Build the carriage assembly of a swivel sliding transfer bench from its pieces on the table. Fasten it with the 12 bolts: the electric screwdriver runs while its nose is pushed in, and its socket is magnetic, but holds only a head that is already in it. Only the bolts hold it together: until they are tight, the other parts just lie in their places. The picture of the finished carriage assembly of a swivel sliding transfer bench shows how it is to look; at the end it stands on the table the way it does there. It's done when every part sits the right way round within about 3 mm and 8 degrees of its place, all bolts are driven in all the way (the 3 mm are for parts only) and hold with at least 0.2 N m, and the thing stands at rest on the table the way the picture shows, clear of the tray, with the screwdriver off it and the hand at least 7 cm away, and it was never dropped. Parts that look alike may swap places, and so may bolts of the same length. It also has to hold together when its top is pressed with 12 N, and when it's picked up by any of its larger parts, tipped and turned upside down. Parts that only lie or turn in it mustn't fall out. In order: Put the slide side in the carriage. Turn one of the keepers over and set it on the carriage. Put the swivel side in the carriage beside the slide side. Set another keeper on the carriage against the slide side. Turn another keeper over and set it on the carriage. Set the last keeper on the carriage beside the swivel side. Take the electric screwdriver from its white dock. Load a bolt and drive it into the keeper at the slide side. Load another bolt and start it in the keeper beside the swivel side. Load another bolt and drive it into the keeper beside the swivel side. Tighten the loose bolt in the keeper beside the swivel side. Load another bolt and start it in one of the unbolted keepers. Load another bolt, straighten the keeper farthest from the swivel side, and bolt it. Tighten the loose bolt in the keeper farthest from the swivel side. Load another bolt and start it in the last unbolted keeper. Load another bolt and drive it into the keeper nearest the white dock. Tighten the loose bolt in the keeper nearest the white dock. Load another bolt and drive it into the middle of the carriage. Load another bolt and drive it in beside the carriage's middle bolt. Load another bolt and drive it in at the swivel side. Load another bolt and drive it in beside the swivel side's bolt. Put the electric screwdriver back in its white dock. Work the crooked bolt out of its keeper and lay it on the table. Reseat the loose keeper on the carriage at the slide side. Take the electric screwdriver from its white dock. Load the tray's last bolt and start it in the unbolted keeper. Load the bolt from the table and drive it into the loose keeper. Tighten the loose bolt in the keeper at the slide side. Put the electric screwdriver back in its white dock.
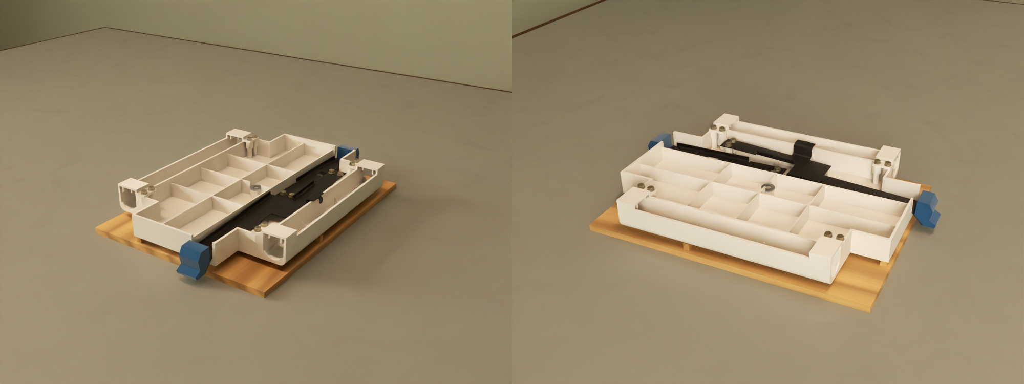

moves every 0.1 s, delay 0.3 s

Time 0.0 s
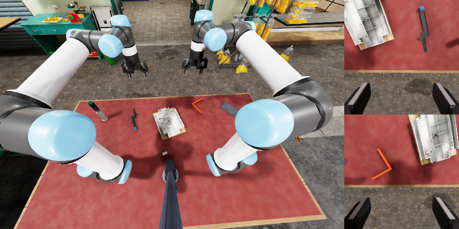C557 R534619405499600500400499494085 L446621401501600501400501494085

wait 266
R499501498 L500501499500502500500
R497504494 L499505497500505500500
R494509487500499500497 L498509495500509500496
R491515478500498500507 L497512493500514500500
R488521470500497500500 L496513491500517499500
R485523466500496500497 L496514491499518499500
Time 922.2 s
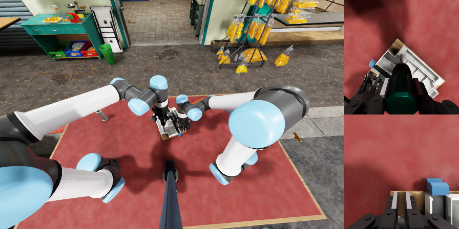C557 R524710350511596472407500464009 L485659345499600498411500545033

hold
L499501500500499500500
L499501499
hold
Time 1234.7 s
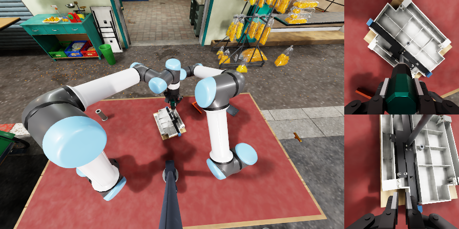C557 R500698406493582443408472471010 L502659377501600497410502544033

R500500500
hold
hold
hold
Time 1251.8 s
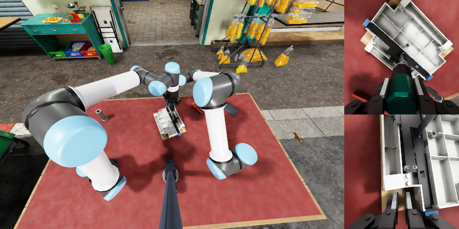C557 R500709406492582444408471472009 L501663377500600497410502544033

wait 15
L500502500
L500504500
hold
L500503500
L500504500
hold
L500504500
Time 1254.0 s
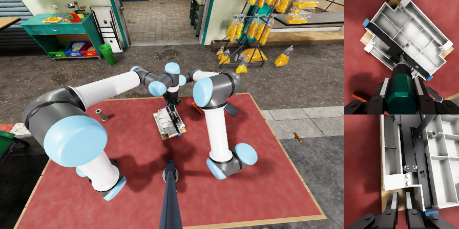C557 R500709406492582444408471472009 L501664377500600497410502544033

hold
L500504499
L500504499
L500504500
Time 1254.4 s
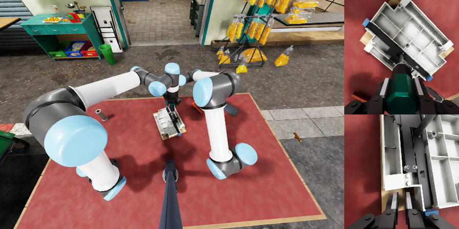C557 R500709406492582444408471472010 L501664377500600497410502544033

L500504500
L500504500
hold
L500505500
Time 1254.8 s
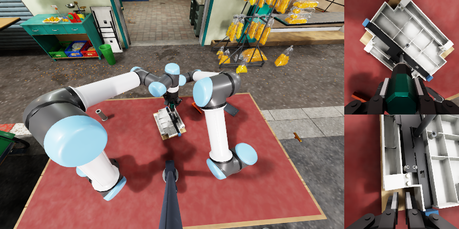C557 R500709406492582444408471472010 L501664377500600497410501544033

hold
hold
hold
hold
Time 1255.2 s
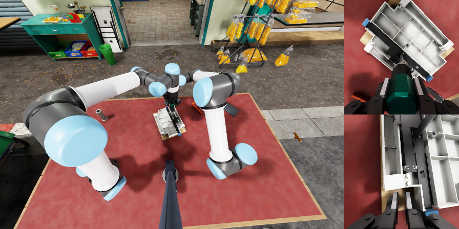C557 R500709406492582444408471472010 L501664377500600497410501544033

hold
hold
hold
L500505500
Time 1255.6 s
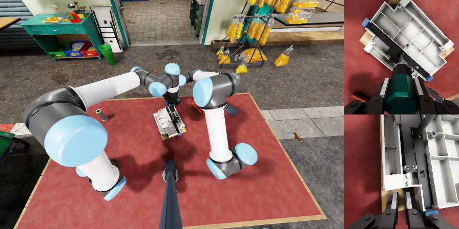C557 R500709406492582444408471472010 L501665377500600497410501544033

hold
hold
hold
hold
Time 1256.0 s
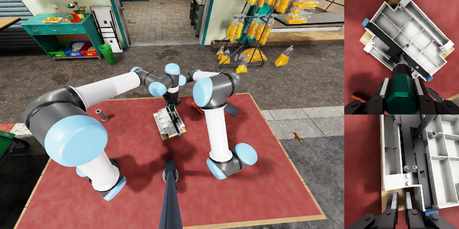C557 R500709406492582444408471472010 L501665377500600497410501544033

hold
hold
hold
hold
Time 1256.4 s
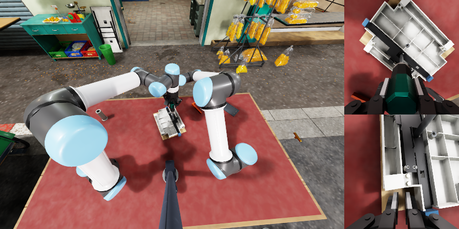C557 R500709406492582444408471472010 L501665377500600497410502544033

L500504500
L500505500
hold
hold
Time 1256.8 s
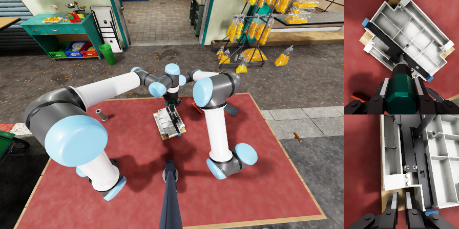C557 R500709406492582444408471472010 L501665377500600497410502544033

L500505500501501500500
hold
hold
hold
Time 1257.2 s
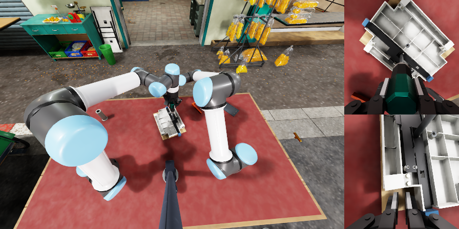C557 R500709406492582444408471472010 L501665377500600498411501545033

hold
hold
hold
hold
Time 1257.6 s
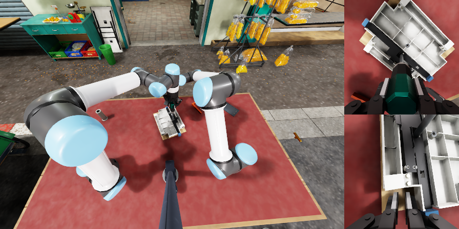C557 R500709406492582444408471472009 L501665377500600497411501545033

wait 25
L500502500
L500496500
L500487500
L500477500
L501473500
R500502500 L501483500
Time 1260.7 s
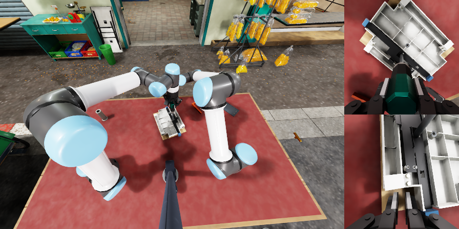C557 R500709406492582444408471472009 L501663377500600498411501545033

R499499500
R499493500
R500483500
R500469501
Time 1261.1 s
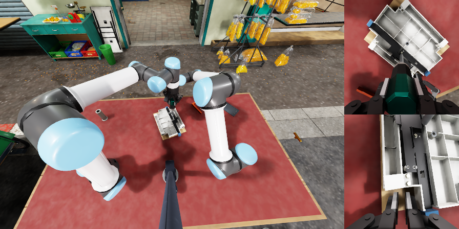C557 R500709406492582444408471472010 L501656376500600498411501545033

R504461501501500500500
R515462500502499500500
R528472498503498500500
R539487498505497501500
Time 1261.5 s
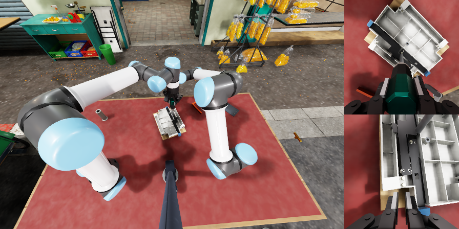C557 R500699406491582444409471472010 L501656376500600498411501545033

R547498498507497501500
R551503499507497501500
R552503499508496501500 L503495501
R551503498508496500500 L512484502
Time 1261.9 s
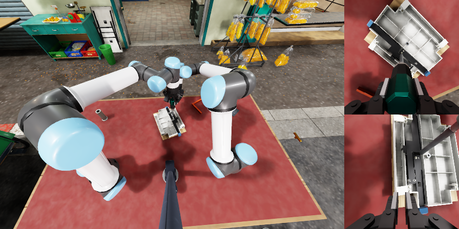C557 R516690405492587451410473466010 L501656377500600498411501545033

R553503498508496500505 L524477503
R553503498508496501500 L536479506
R552502498508496501500 L544484508
R551501498508496500497 L547485507
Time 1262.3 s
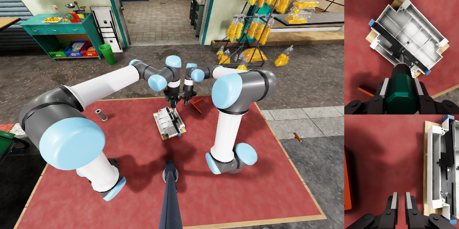C557 R536691404493591459412475459010 L505651377500600498411501545033

R553502498508496500500 L548483507
R552503498508496500500 L544484508
R554504499508496500500 L539486507
R552504498508496500500 L526491505
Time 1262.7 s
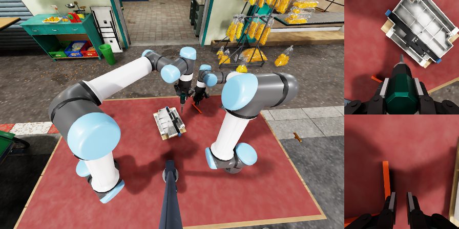C557 R562692403493595471416479451011 L526643380500600498411501545033

R553504497508496500500 L516494503
R552503498507496500500
R552503499508496500503
R551502499508497500500 L500499500
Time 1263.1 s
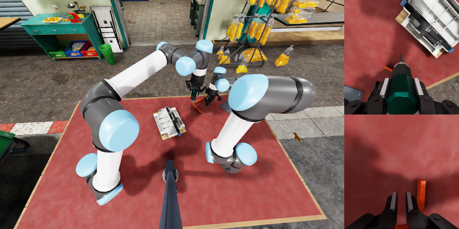C557 R585694402493598483419484444011 L539638382500600498411501545033

R552503499508497501500
R549503499507496501500
R549503498507496500500
R551503499508496500500
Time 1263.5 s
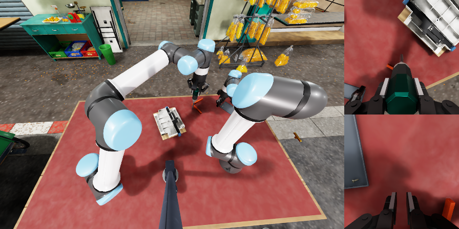C557 R606695401492599492422489439015 L539638383500600498411501545033

R551503500508497500500
R550504499507497500505
R545508499506497500500
R529518500505498500500
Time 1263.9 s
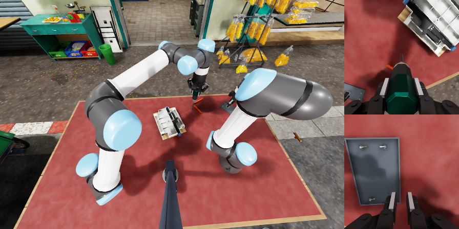C557 R628696401490599504426495433014 L539638383500600498411501545033

R516524500503499500497
R505521500
R501515500
R499507500
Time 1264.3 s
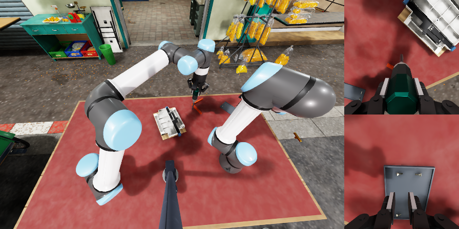C557 R644702400489599511428500430019 L539638383500600498411501545033

hold
R500500500
hold
R500500500
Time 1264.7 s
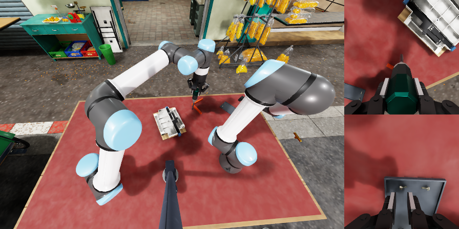C557 R645707400489599512428501430017 L539638382500600498411501545033

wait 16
R501502498
R501505497
R501506498
R500506499
R500505500
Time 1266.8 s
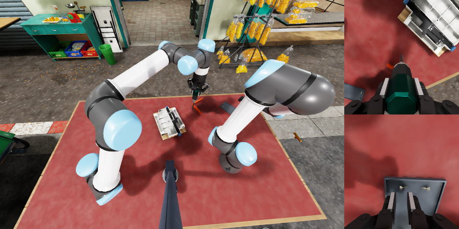C557 R645708400490599512428501430017 L539638383500600498411501545033

R500504500
R500503500
R500502500
R500502500
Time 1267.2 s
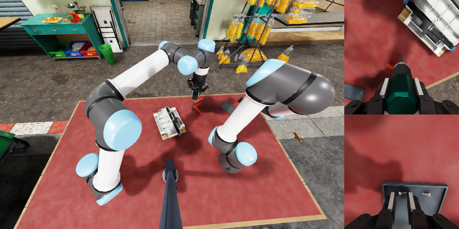C557 R645710399490599512428501430017 L539638382500600498411501545033

R500503500
hold
hold
R500502500
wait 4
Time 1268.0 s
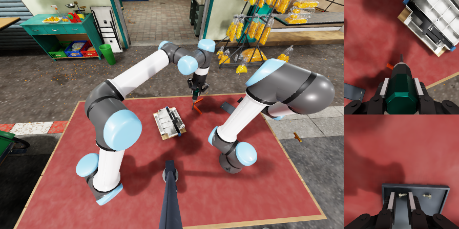C557 R645711399489599512428501430017 L539638383500600498411501545033

R500503500
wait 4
R500503500500500499493
hold
R500503500500500500500
hold
hold
hold
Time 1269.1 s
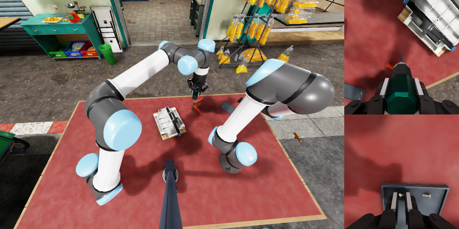C557 R645710399490599511428501430010 L539638383500600498411501545033

hold
hold
hold
hold
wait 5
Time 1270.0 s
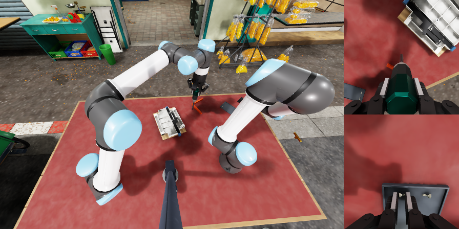C557 R645710399490599512428501430010 L539638383500600498411501545033

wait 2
R499503500
R499500500
R499496500500500500507
R500492500
R500492500
R500496500
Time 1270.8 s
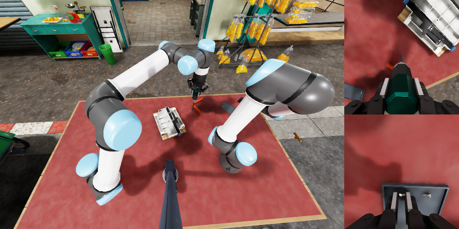C557 R645710399490599511428501430012 L539638383500600498411501545033

hold
hold
hold
hold
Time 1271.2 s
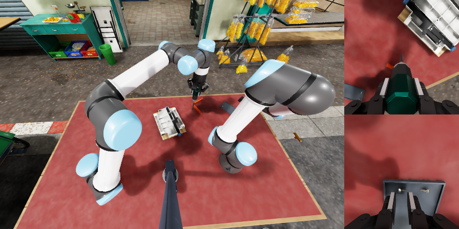C557 R645708399490599511428501430017 L539638382500600498411501545033

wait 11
R500500500501502500500
R500501501501506500500
R500503501500509500500
R500504501500509500500
R500504500500507500500
R500505500
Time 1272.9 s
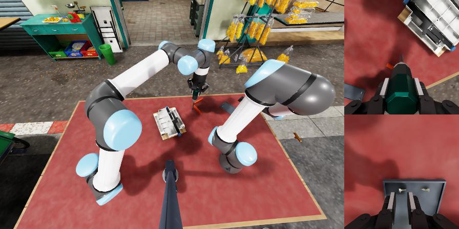C557 R645708400491599513423501436017 L539638382500600498411501545033

R500505500
R500504500
R501502500
R501502500
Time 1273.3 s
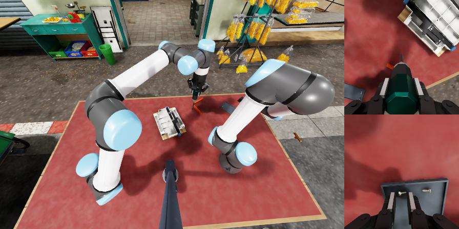C557 R645710400491599513419501441017 L539638382500600498411501545033

hold
hold
hold
hold
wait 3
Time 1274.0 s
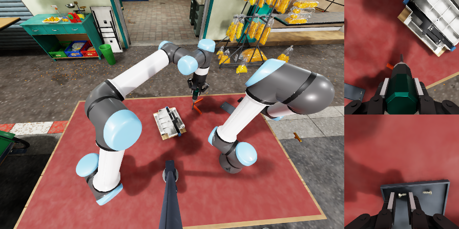C557 R645711400491599513419501441017 L539638383500600498411501545033

hold
hold
hold
hold
hold
hold
R500502500500500500492
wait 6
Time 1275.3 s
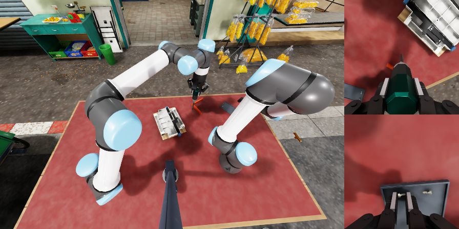C557 R645711400491599513419501441011 L539638383500600498411501545033

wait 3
R500501500
R500498500
R500494500
R500492501500506500500
R500494501500512500500
R499498500500515500500
R499499500501516499500
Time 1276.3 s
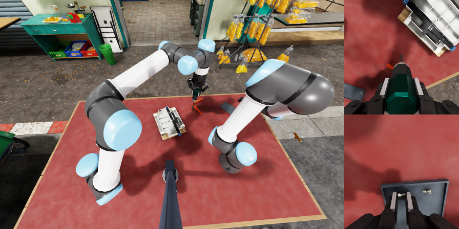C557 R645709400491599513418501442011 L539638382500600498411501545033

R499499500501517499500
R499500500500516500500
R499502501500513500500
R499503501500510500500
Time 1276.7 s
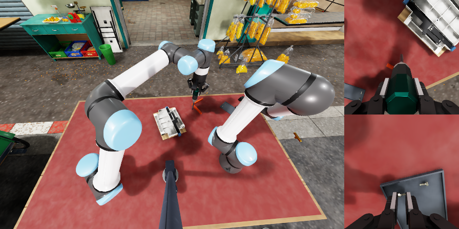C557 R645708400495599515407501462011 L539638382500600498411501545033

R500505501
R500506500500501500506
R500505500
hold
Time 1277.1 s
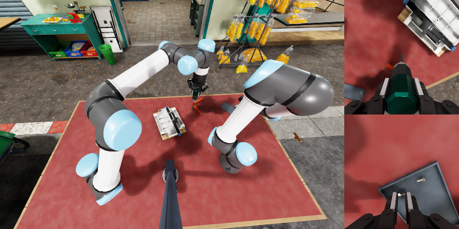C557 R645709400498599516402501480011 L539638382500600498411501545033

hold
R500498500
R500494500
R500490500500498500500
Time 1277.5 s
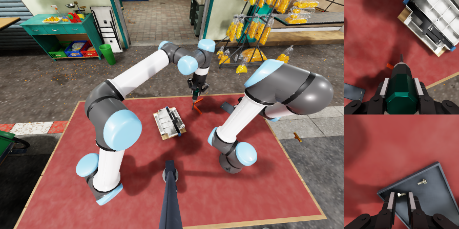C557 R645710400498599516402501480017 L539638382500600498411501545033

R500492500500492500503
R500497500500486500503
R499500499500483500497
R499500499500482500494
